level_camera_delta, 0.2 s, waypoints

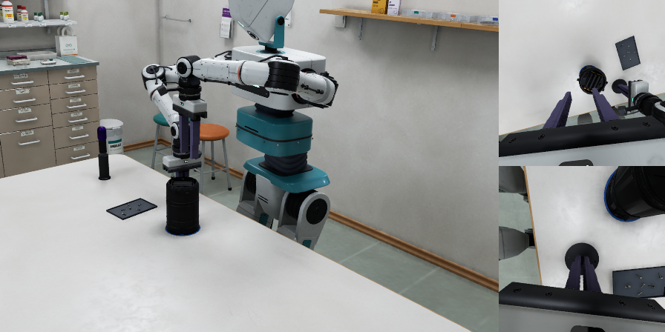R -211 782 1744, 0 100 0, -83 0 -56, 7. L -163 527 1529, -1 100 0, -57 0 82, 52. Base. Camera 805, 1 35 94, 100 -4 0

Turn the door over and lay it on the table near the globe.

R500506500500500500493 L500500500 B500500500
